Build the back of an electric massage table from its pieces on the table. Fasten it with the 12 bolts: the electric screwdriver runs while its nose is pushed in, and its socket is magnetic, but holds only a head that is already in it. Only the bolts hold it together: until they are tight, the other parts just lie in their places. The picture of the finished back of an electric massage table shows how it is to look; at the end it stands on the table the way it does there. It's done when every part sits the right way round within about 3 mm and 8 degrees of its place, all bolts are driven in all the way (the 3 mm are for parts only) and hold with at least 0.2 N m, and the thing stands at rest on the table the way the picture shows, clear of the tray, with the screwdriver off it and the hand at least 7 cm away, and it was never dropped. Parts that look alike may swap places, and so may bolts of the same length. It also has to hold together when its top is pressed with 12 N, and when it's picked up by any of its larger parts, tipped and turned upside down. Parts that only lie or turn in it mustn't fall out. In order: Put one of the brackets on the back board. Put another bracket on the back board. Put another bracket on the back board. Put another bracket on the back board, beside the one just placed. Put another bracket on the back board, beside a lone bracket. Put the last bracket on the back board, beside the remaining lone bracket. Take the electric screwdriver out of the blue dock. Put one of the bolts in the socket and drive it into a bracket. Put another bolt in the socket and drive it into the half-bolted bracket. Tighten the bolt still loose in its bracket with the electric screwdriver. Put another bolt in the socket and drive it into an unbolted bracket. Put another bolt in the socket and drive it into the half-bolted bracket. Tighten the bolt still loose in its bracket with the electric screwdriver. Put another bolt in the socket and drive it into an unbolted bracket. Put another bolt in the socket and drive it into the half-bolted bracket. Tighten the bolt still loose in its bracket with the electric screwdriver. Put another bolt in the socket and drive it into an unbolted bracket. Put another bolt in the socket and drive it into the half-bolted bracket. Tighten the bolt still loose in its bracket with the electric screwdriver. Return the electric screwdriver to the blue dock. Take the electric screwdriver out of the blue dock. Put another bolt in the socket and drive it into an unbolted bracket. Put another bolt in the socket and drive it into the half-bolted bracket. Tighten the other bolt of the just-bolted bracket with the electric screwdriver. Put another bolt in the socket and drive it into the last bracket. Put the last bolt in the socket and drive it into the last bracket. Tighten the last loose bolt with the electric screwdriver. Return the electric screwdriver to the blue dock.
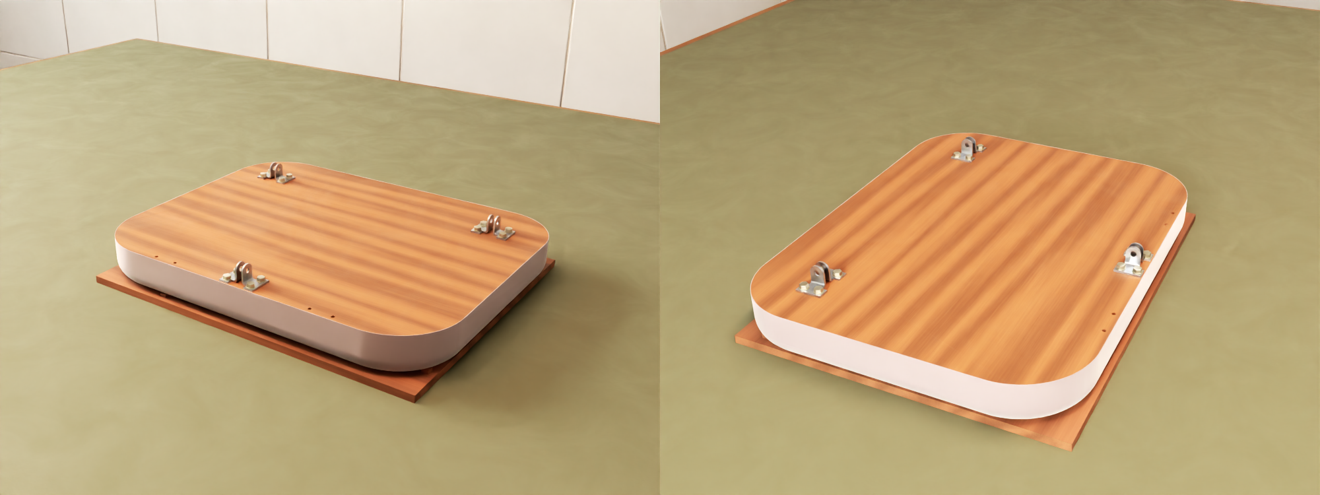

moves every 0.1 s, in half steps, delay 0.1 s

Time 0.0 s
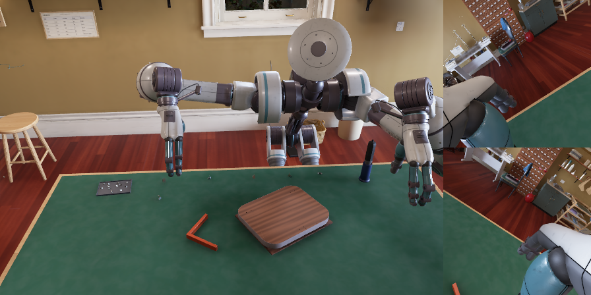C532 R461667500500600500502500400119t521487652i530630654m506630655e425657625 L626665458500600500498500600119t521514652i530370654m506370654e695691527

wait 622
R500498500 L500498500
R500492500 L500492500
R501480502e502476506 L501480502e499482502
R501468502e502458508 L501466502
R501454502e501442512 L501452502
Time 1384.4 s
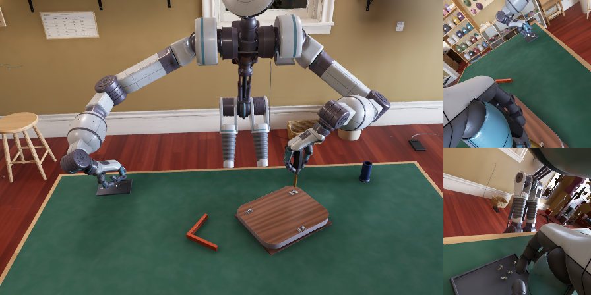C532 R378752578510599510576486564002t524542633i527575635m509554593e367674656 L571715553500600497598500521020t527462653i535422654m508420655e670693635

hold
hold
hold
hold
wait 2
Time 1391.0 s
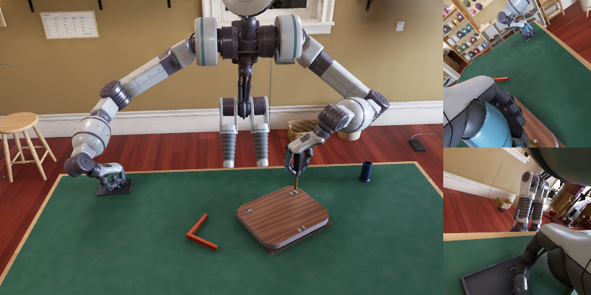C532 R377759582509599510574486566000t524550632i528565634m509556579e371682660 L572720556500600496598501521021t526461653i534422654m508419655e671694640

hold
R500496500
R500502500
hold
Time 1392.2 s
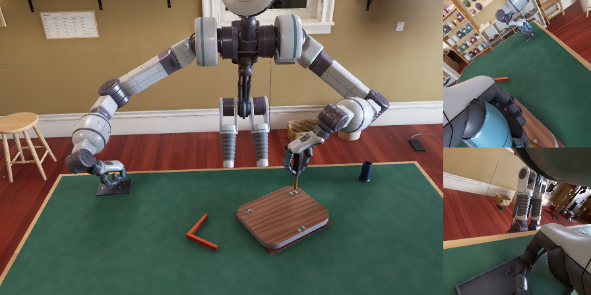C532 R377757582508599510574487566000t524550632i528565634m509556578e370682660 L573720556500600496598501521021t526462653i534422654m508419655e671694640

hold
hold
hold
L501498502
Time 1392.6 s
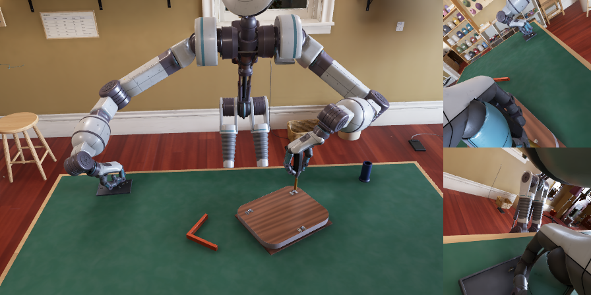C532 R377757582508599511574487566000t524550632i528565634m509556578e370681660 L572720556500600496598501521021t526462653i534422654m508419655e671694640

L501498502
L501498502
L501500502
hold
L501500502
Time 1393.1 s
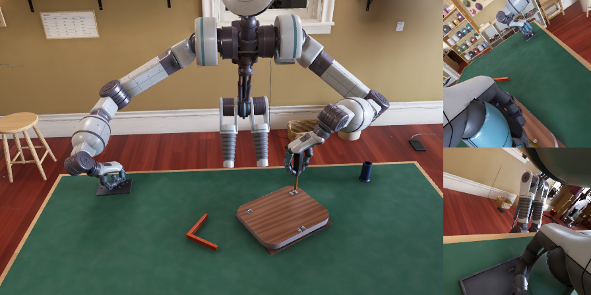C532 R377757582508599511574487566000t524550632i528565634m509556578e370681660 L573720556500600496598501521021t526462653i534422654m508419655e672694640

hold
L498500501
hold
L498500501
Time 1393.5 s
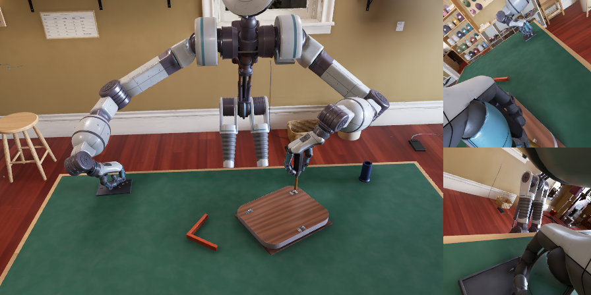C532 R377757582508599511574487566000t524550632i528565634m509556578e370681660 L572721556500600496598501521021t526462653i534422654m508419655e671694640

L498500501
hold
L498502501
L498502501
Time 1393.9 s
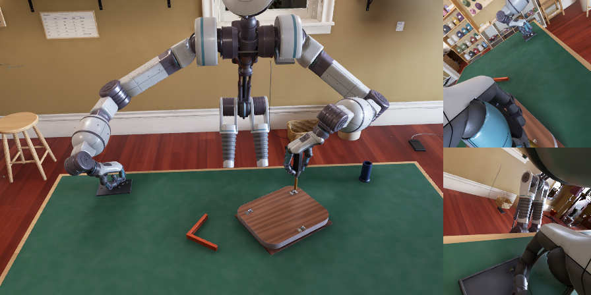C532 R377757582508599511574487566000t524550632i528565634m509556578e370681660 L572721556500600496598501521021t525462653i534422654m508419655e671695640

hold
hold
hold
hold
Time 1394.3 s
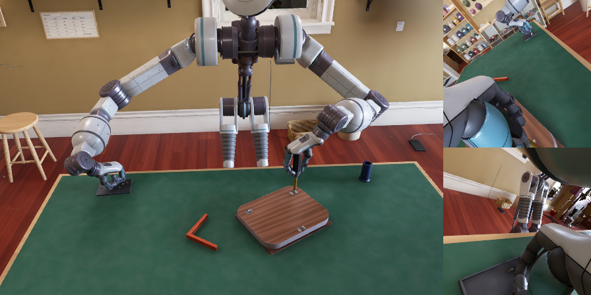C532 R377757582508599511574487566000t524550632i528565634m509556578e370681660 L572721556500600496598501521021t525462653i534422654m508419655e671695640

hold
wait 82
R502494499500506500500t500501500i500500499m500500503
R504486499498512501500t500496501i499506501m500500507 L498500501
R505478496497522503500t500492501i499509501m500499513 L498502501
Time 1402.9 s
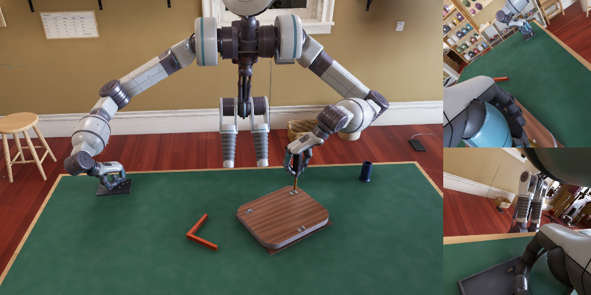C532 R377756582509599510576487564000t524550632i528566634m509555580e370681660 L572721556500600496598501521021t525462653i534422654m508419655e671695640

R509474495497528503500i499508501 L498504501
R512478492497532503500 L500504500
R514486490498532501500m500500502 L500508500
R510496491498528501500 L500510500
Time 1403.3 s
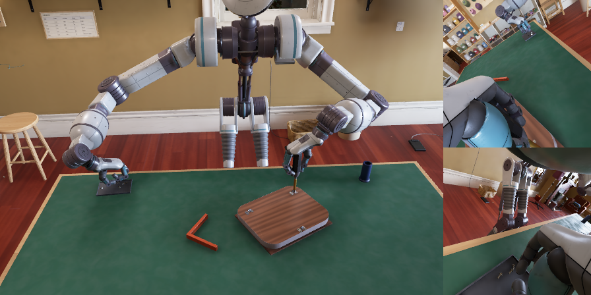C532 R379752581507600507587490549002t524542633i527575636m509554592e368678665 L572722556500600496598501521021t525462653i534422654m508419655e671695640

R507504494498518501500 L500510500
R503504497498508501500 L502508499
L502508499
R502500499
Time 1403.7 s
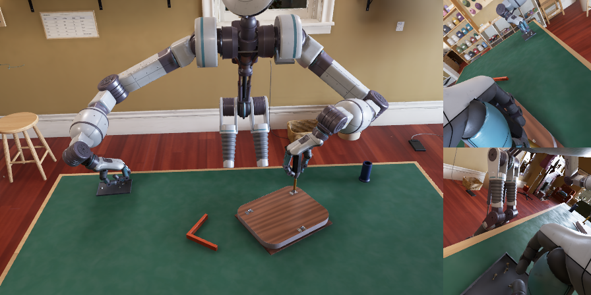C532 R381752579507600505592491539002t524542633i527575636m509554592e367677668 L572723556500600496598501520021t525462653i534422654m508419655e671695641

L501508502
hold
L501506502
L498506501
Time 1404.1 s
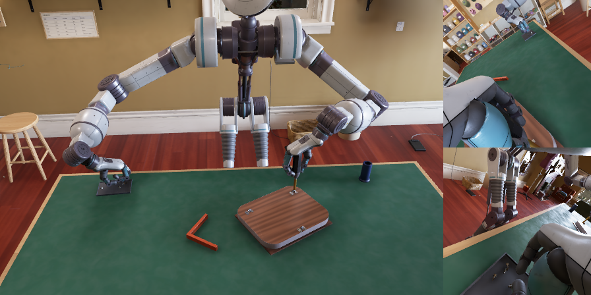C532 R381752579507600505592491539002t524542633i527575636m509554592e367677668 L572723556500600496598501521021t525462653i534422654m508419655e671695641

L498506499
L499506498
L501506498
L501506498
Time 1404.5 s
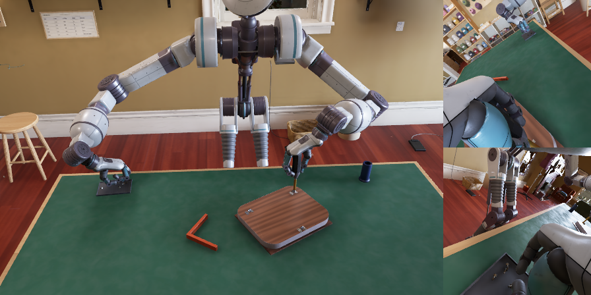C532 R381752579507600505592491539002t524542633i527575636m509554592e367677668 L572723556500600496598501521021t525462653i534422654m508419655e671695640

L502506499
hold
L502506501
hold
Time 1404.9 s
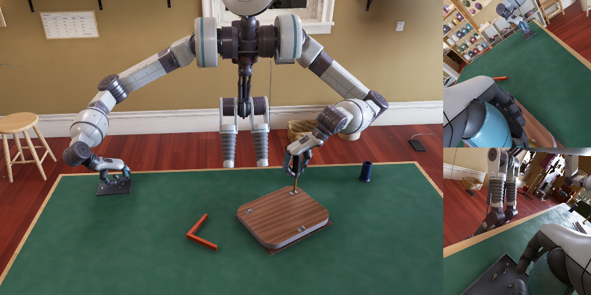C532 R381752579507600505592491539002t524542633i527575636m509554592e367677668 L572723556500600496598501521021t525462653i534422654m508419655e671695641

L501504502
L500504500
hold
L499504498
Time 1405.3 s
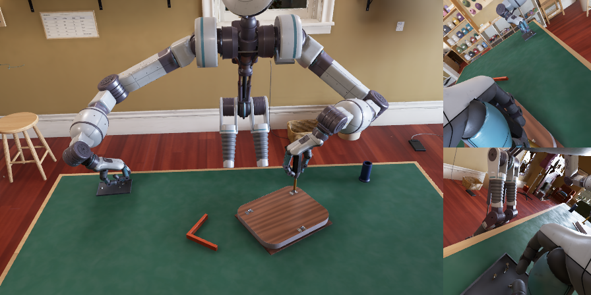C532 R381752579507600505592491539002t524542633i527575636m509554592e367677668 L572723556500600496598501521021t525462653i534422654m508419655e671695641

L500500500
L500494500
L500488500
L500478500
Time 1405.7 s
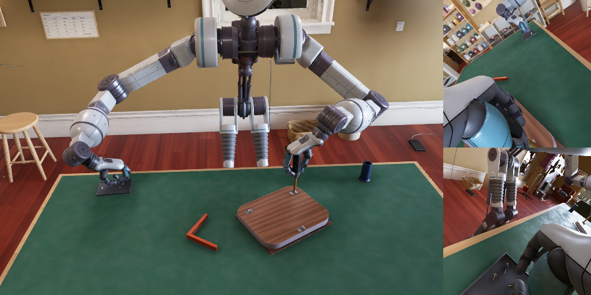C532 R381752579507600505592491539002t524542633i527575636m509554592e367677668 L572722556500600496598501521021t525462653i534422654m508419655e671695640

L500470500
L500472500
L500476500
L500482500
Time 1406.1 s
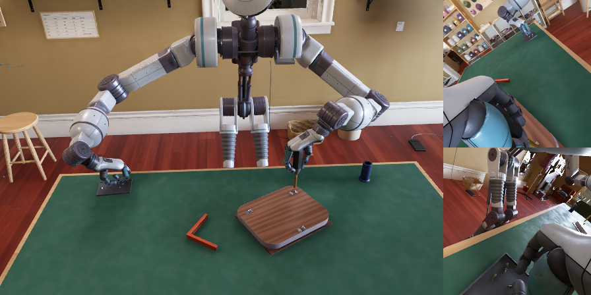C532 R381752579507600505592491539002t524542633i527575636m509554592e367677668 L572717556500600496598501520021t525462653i534422654m508419655e671694639

L500486500
hold
hold
hold
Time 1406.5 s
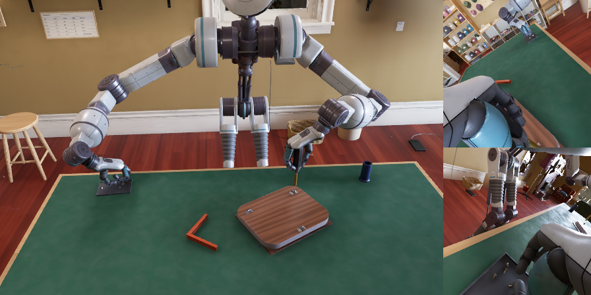C532 R381752579507600505592491539002t524542633i527575636m509554592e367677668 L572715556500600496598501521021t525462653i534422654m508419655e672693638

hold
Re537576506
hold
R501506504502502499500
hold
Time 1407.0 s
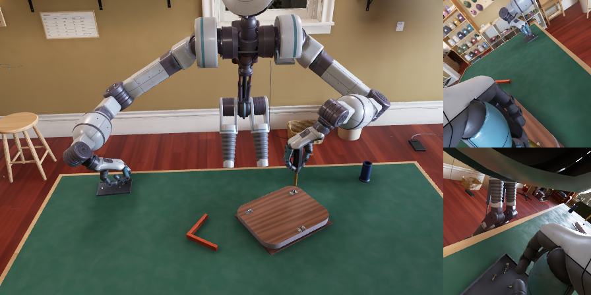C532 R381752579508600505592491539002t524542633i527575636m509554592e372687669 L572716556500600496598501521021t525462653i534422654m508419655e672693638

hold
hold
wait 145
R500498500500498500500
R501492498500492500500e494488493
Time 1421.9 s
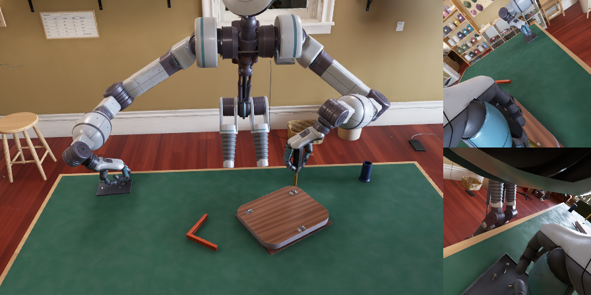C532 R381752579508600505592491538002t524542633i527575636m509554592e371687669 L572715556500600496598501521021t525462653i534422654m508419655e672693638

R503488495500484500500e491478482
R505486488500474500500e491472467
R508490483500466500500e495474458
R507500481500462500500e499480452
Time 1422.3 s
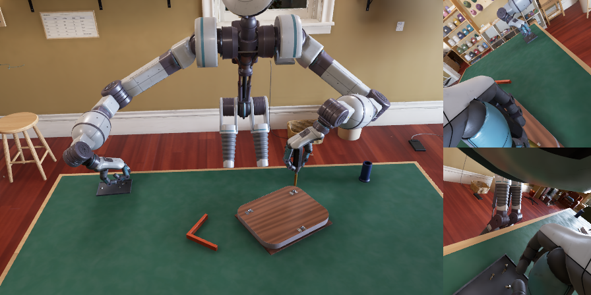C532 R381750578507600506587491548002t524542633i527575636m509554592e370683665 L572715556500600496598501521021t525462653i534422654m508419655e672693638

R508508483500466500500e502484456
R503510489500474500500
R503510495500484500500e503494481
R502506499
